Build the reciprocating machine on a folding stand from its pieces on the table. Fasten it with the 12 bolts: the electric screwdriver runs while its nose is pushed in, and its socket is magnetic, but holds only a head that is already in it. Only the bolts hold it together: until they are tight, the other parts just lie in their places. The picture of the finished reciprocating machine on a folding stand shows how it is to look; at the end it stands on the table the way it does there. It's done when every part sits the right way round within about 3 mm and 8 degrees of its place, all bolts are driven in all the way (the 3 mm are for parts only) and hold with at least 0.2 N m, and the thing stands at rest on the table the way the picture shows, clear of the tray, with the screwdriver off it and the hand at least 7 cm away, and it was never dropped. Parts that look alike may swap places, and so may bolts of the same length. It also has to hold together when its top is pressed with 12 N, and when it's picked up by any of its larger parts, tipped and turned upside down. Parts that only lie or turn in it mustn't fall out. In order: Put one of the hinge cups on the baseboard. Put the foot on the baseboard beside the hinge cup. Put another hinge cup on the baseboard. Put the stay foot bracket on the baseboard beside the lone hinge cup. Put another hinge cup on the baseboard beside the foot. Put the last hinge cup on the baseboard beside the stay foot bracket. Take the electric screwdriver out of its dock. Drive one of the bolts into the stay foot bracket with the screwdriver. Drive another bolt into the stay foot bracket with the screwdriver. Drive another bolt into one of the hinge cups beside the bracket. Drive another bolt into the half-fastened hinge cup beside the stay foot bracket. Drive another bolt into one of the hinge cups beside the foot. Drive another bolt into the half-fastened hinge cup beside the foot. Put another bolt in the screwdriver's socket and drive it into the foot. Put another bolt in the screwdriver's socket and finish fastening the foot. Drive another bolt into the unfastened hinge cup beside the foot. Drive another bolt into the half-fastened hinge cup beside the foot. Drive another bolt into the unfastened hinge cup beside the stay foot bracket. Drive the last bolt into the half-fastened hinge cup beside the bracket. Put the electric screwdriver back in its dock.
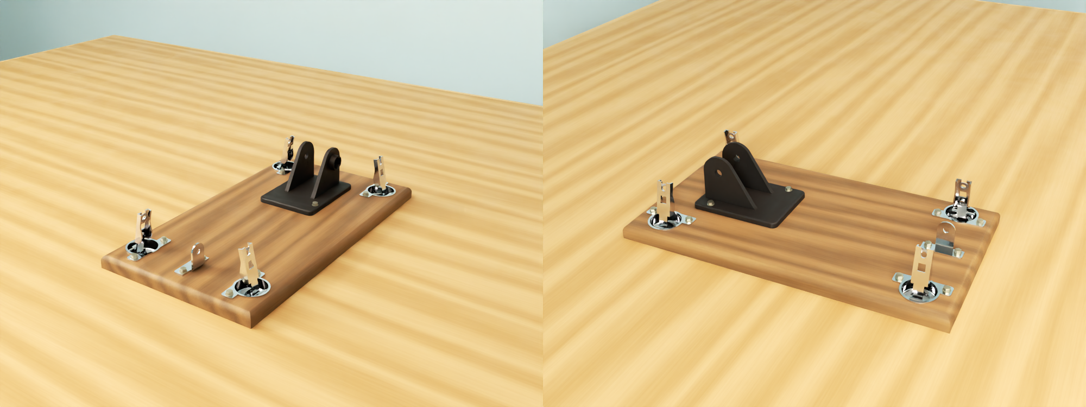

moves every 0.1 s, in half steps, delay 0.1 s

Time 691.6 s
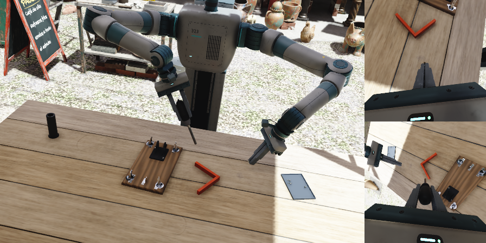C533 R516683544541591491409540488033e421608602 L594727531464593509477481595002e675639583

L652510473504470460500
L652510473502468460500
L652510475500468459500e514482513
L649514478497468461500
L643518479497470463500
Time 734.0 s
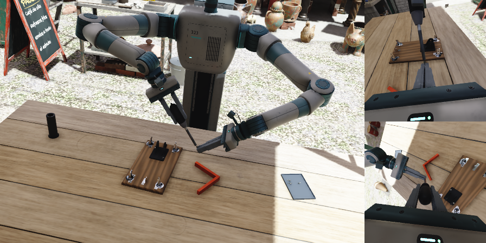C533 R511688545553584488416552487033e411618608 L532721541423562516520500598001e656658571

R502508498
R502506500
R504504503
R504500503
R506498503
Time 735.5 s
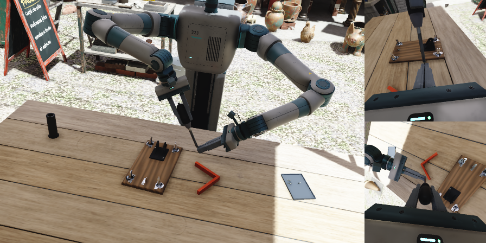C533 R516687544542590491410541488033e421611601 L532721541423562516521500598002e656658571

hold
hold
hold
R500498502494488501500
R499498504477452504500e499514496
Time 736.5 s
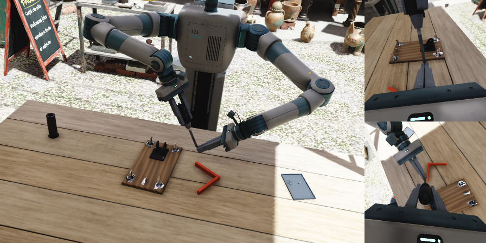C533 R517687544542590491441520422033e420617600 L532721541423562516520500598001e655658571

R499496504460414506500
hold
hold
hold
R499498504
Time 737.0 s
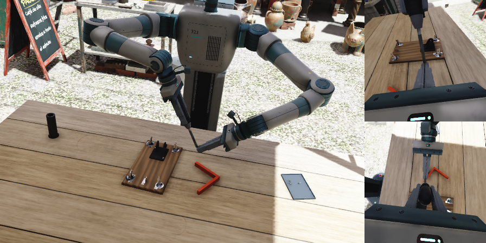C533 R517687544543590491474503403033e419620600 L532721541423562516521500598001e656658571

hold
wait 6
R499496504502498500500
hold
hold
hold
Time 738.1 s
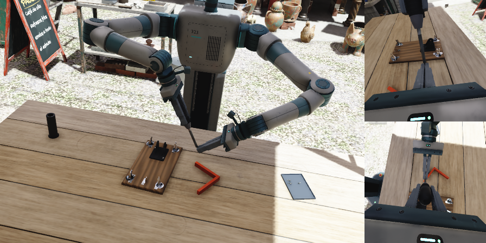C533 R516687544543590491474503403033e419620600 L532721541423562516521500598002e655658571

hold
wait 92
L500498502500500500515
L500498502500500500509
hold
hold
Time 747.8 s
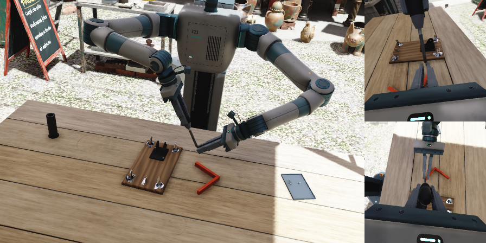C533 R517687544543590492475504403033e420620600 L532721541423562516521500598011e655658571

hold
L502496502
L506494501
R497492506 L520490500500498498500
R492486511500500502500 L539484497503496494500
R487480526500502510500 L567476493507494485500
R481478545502500519500 L590470489513492476500
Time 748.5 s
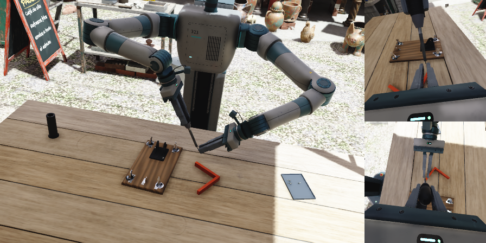C533 R516687545542590492475504403033e419619601 L536719540424563516519499598011e659655573

R476482569504500531500 L613468483517488467500
R473488586506500540500 L628472480518484461503
R473498597510500545500e540430492 L638480480518482459500e535430517
R475510597509500547500 L642488481519480457496
R482528584510500543500 L642494481517478456500
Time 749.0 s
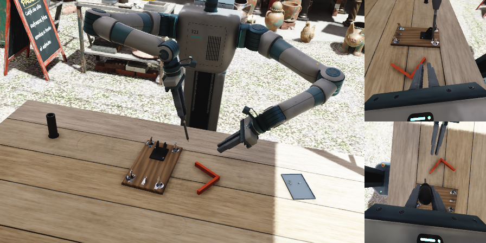C533 R512685559521598495474501403033e424606601 L559715536438577517508485599014e667643576

R485546566508500534500 L642500481515478454500
R490562543506500524500 L643504479513476454500
R491570523504500513500 L643504479513476454500
R494562511 L643504479511474455500e512464511
R495548505 L645502477509474455500
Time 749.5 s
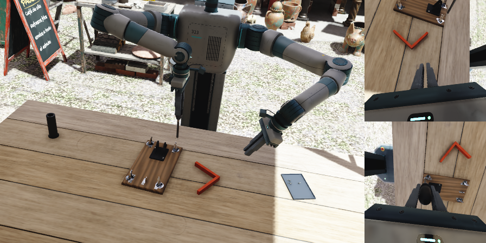C533 R509695569502600500474500404033e431607596 L587715532460590517487476596009e672635580

R497528504 L645500477507474454500
L643500477505474454500
L641504477505474454500
L637512476503472454500e496482497
L629530478501472455500
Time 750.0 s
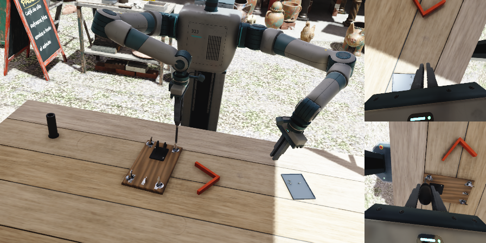C533 R509700569501600500474501404033e431609595 L615716527485597516463479590009e675630583

L620550481499472455500
L611570485496474456500
L602582489496476458500
L581582491494480466500e480524480
L560576495495484475500
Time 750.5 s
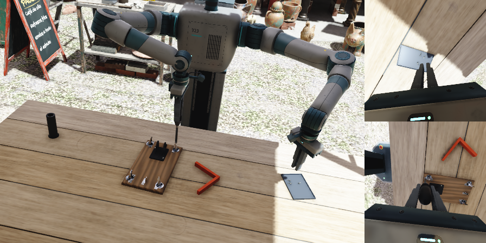C533 R509701569501600500474501404033e431609595 L637727523510598515443493582009e673632581

L535558499
L520538500498496491500
L508522502
L502510500498500498500
hold
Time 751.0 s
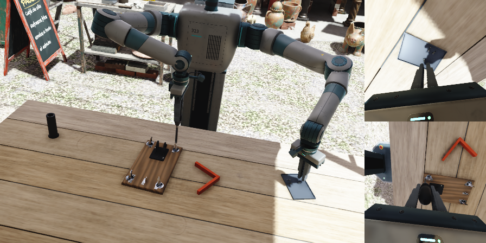C533 R509700569501600500474501404033e431609595 L644737523517597514438499579009e671635580

hold
hold
L499496504
hold
hold
hold
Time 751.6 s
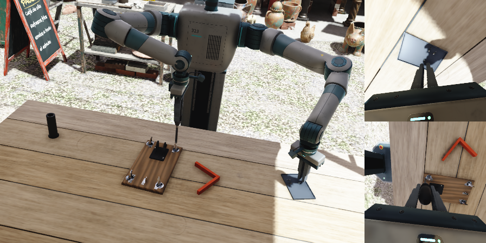C533 R509700569501600500474501404033e431609595 L644738522518597514438500579009e671635580

hold
hold
hold
hold
hold
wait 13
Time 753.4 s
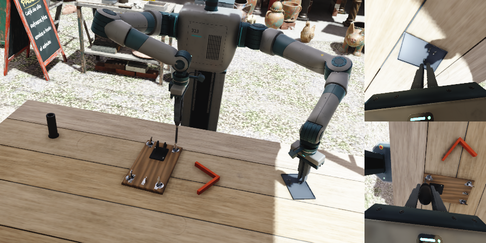C533 R509700569501600500474501404033e431609595 L644738522518597514438500579009e671635580

hold
hold
hold
hold
hold
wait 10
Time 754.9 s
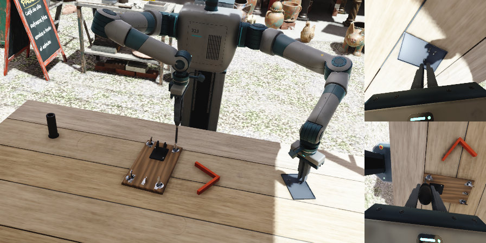C533 R509700569501600500474501404033e431609595 L644738522518597514438500579009e671635580

hold
hold
hold
hold
hold
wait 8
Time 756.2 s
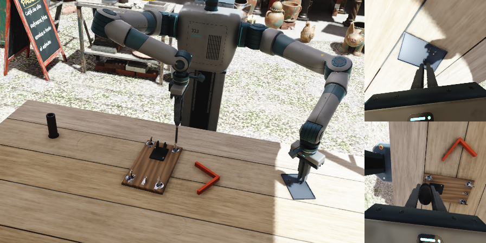C533 R509700569501600500474501404033e431609595 L644738522518597514438500579009e671635580

hold
hold
hold
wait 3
L498498502500500500505
R500502502 L497504504500502500500
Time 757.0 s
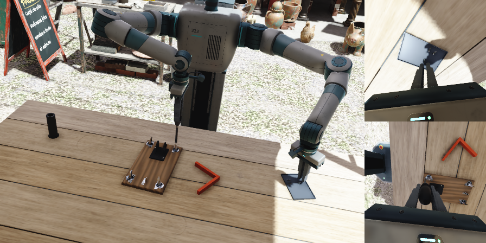C533 R509700569501600500474501404033e431609595 L644738522518597514438500579009e671635580

R500506502500500502500 L497510504500504500497
R500508502 L499516504
R500508502 L499516504
R500508502 L499516504
R500508502 L499512504
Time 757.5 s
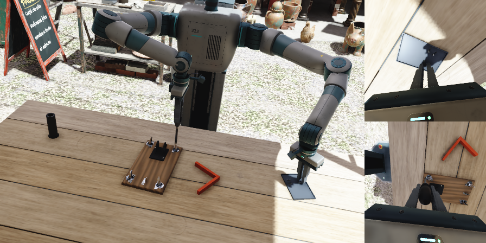C533 R509702569500600500474500404033e432610594 L644740523518597514440500580011e671637579

R500506502
R500506502
hold
hold
hold
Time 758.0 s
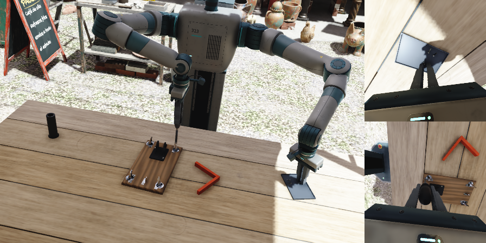C533 R509704569501600500474500404033e432611594 L644742523518597514440500580011e671637579

hold
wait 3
L498498502500500500495
R500500502
R502502502498500498500 L498498502500500500495
R501504504
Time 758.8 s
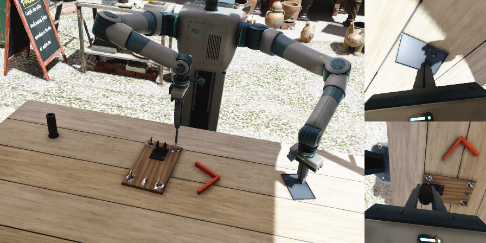C533 R510704569501600500474500404033e432611594 L644742523518597514440500580002e671637579

R501502506
R497500506
R495498505500500500500 L500498502
R495500503
R498500500
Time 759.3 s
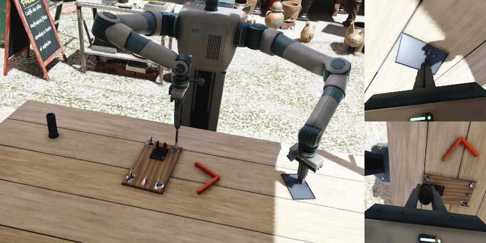C533 R509705569501600499474500403033e431611594 L643742523518597514440500580002e671637579

hold
R502500500
hold
R500500502
hold
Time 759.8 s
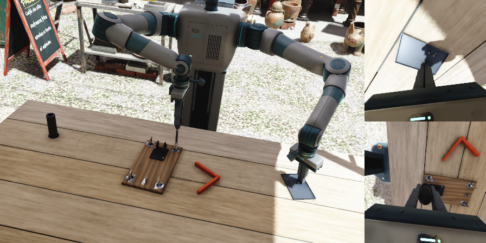C533 R510705569501600500474500404033e432611594 L644742523518597514440500580002e671637579

hold
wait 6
R497498504
R497496504
hold
R497496506
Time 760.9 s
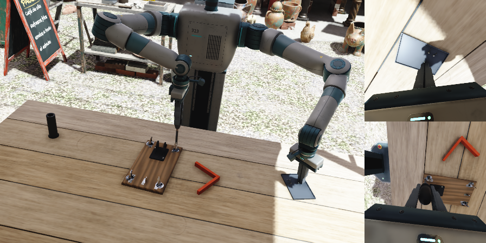C533 R509705569501600500474500404033e431611594 L644742523518597514440500580002e671637579

R497498504
R496500501
R498500498
R500500498
R502500500
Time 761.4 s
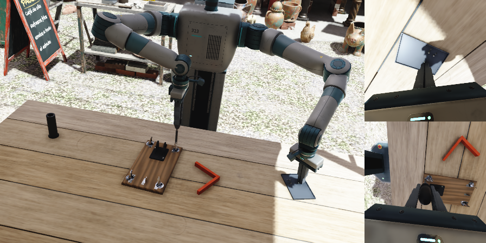C533 R509705569501600500474500404033e431612594 L644742523518597514440500580002e671637579

hold
R501500504
R499500506
R497500504
R498500502
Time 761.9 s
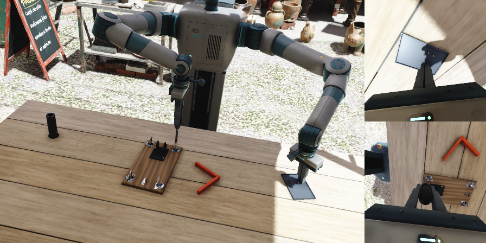C533 R509705569501600499474500404033e432611594 L644742523518597514440500580002e671637579

hold
hold
hold
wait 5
R500504502
R500506502
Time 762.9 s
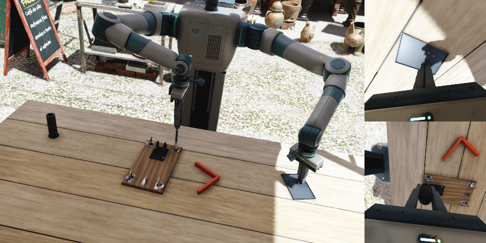C533 R509705569501600500474500404033e431612594 L644742523518597514440500580002e671637579

R500508502
R500508502
hold
hold
R497506504
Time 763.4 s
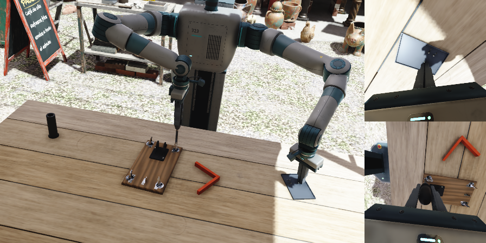C533 R509705569501600500474500404033e432612594 L644742523518597514440500580002e670637579

hold
R497506504
R500504502
R500500502
R500496502
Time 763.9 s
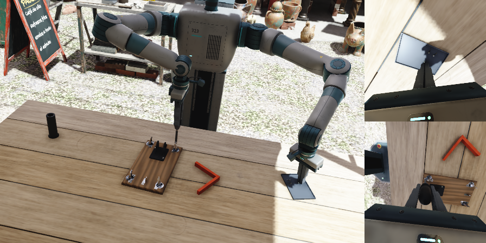C533 R509706569501600500474500404033e432612593 L644742523518597514440500580002e670637579

hold
hold
hold
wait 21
R500504502 L499492504
R500506502 L497484504
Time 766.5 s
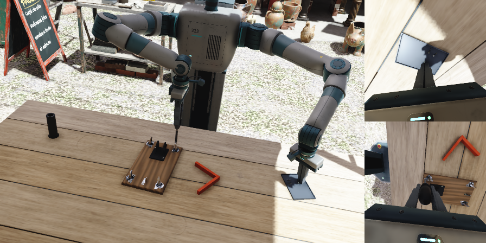C533 R509705569501600500474500404033e432612594 L644742523518597514440500580002e671637579

R500508502 L487468504499504504500
R499508504 L470452506500508508500
R499508504 L441442511503514517500
R499508504 L413438516504518523500e500478500
R499508504 L386444519504524531500
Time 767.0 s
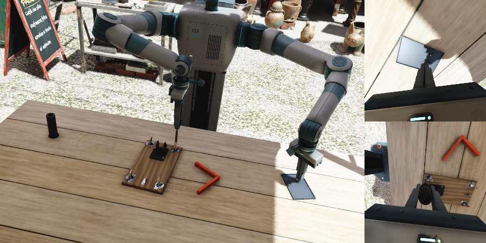C533 R509706569500600500474500404033e432612593 L638735524513598513443496582002e672634580

L368452521503528535500
L357468525503530539500
R500508502 L351478524501530539500e481508484
L348484525498528540500
R499508504 L346486527498528540500
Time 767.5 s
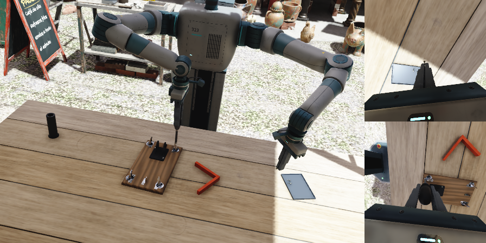C533 R509706569501600500474500403033e432612593 L613728528493599514462484591002e670634578

L346488529496528542500e475520481
R500508502 L346486527494530542500
L348486527492530541500
L348484529490528541500
R500508502 L347484531488526540500e469532480
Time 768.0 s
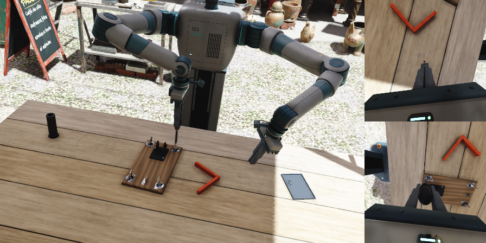C533 R509706569501600500474500403033e432612593 L583725532470594515487480597002e665638575

L347484533486526540500
L347482533484526540500
R500508502 L345482531484526540500e456540475
L350480528484524540500
R499508504 L359482523484522538500
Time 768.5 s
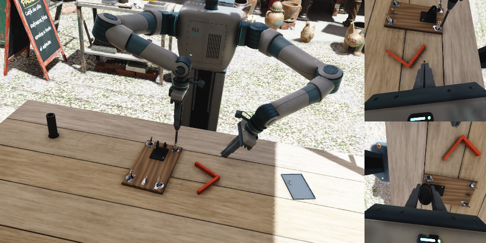C533 R509707569501600500474500403033e432613593 L553723539449585514509489599002e657645570

L384484518486518532500
R499508504 L414488514487512526500
L447492510491508517500
hold
R500508502
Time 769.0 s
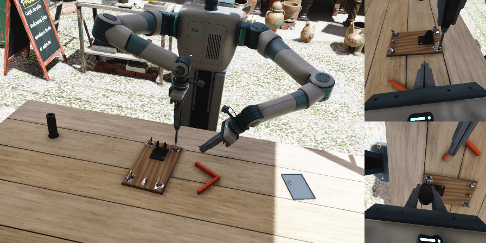C533 R509707569501600500474500403033e432613593 L534720541435575514520499598002e652651568

L496498501
hold
hold
hold
hold
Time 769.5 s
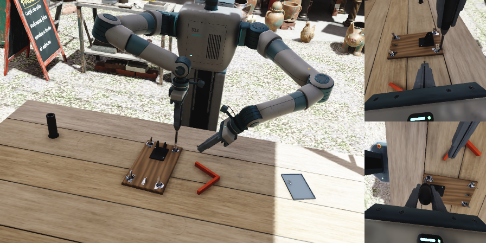C533 R509707569501600500474500403033e432613593 L533720541435575514521500598002e652651568

hold
hold
hold
hold
hold
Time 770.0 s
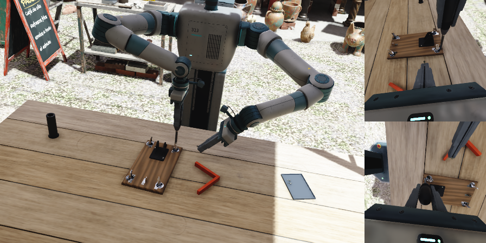C533 R509707569501600500474500403033e432613593 L533720541435575514521500598002e652651568

hold
hold
hold
R499500504
R499496504
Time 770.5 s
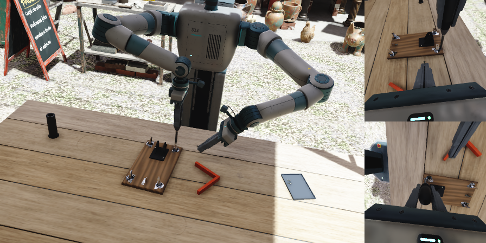C533 R509707569501600500474500403033e432613593 L533720541435575514521500598002e652651568

R499494504
hold
hold
hold
hold
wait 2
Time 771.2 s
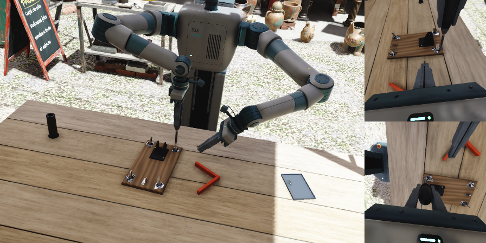C533 R509706569501600499474500403033e431612593 L533720541435575514521500598002e652651568

hold
hold
hold
hold
hold
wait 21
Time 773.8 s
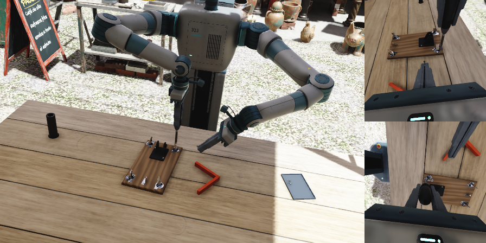C533 R509706569501600499474500404033e431612593 L533720541435575514521500598002e652651568

hold
hold
hold
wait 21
R495500505499500496500
R491500506498500491500
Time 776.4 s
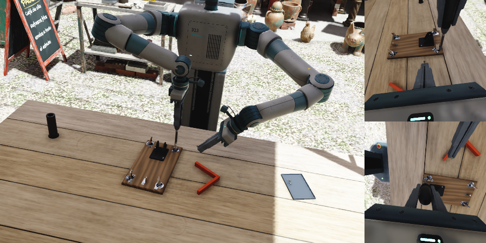C533 R509706569501600499474499403033e431612594 L533720541435575514521500598002e652651568

R480500510495500483500
R469500512492500476500
R462502515491500472500
R460504515490500469500
R460506515490500469500
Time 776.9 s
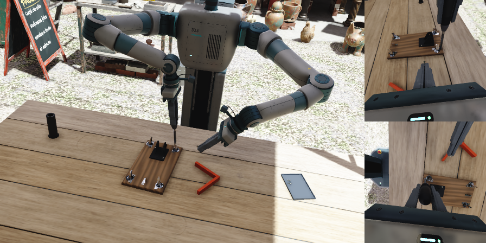C533 R504707571517598494474498404033e416617603 L533720541435575514521500598002e652651568

R460506517490500469500e406542584
R460508517490500469500 Le497496495
R460510517488500469500
R464506517489500473500
R468498516492500478500
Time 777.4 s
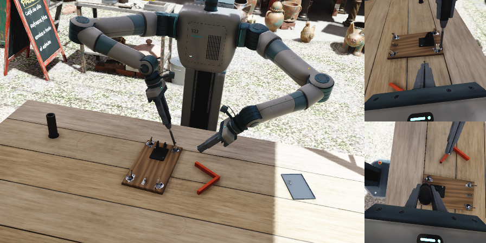C533 R497709574539591486473496404033e397627622 L533720541435575514521500598002e652651568

R473476513495500485500
R476452508e470486547
R484432501499500494500
R492418488499500496500
R510416467501498494500
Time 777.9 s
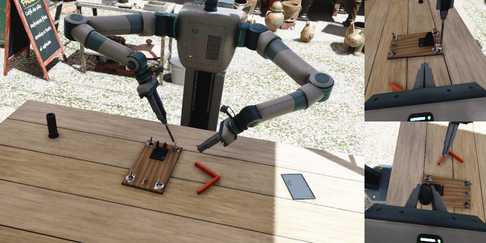C533 R492700574545588484473496404033e392625631 L533720541435575514521500598002e652650568

R532418443502498492500
R546426423504496491500e542474441
R554434409502496488500
R560444402502496488500
R562456400502498488500
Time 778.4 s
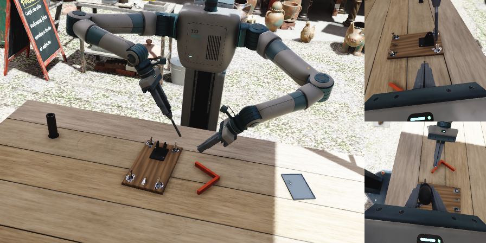C533 R500687560551585487475500403033e399621621 L533720541435575514521500598002e652651568

R562478414502498490500
R558496432502498492500
R545512456
R531516478e526512470
R516512491
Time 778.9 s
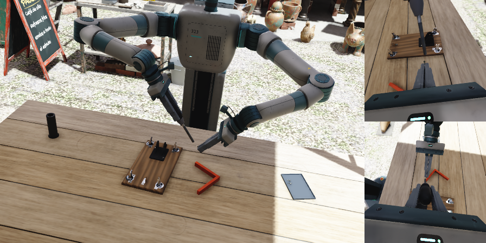C533 R510686547555583489477503403033e408623609 L533720541435575514521500598002e652650568

hold
hold
hold
hold
R501496504498500498500
R501496504
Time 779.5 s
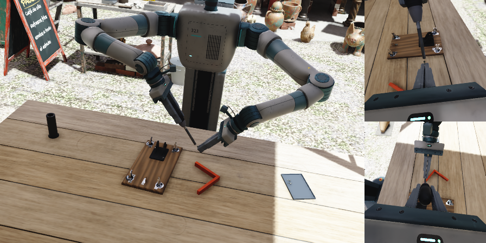C533 R511687546555583489477503403033e409623609 L533720541435575514521500598002e652650568

hold
R500496502 L500496502
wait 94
R500498502
R502500500
R504504499
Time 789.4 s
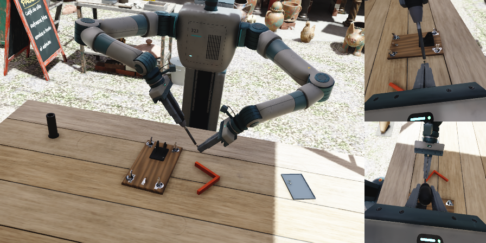C533 R511687546556582489477502403033e409623609 L533720541435575514521500598002e652650568

R506506499
R506506499
R506502499
R506500501
R508496502
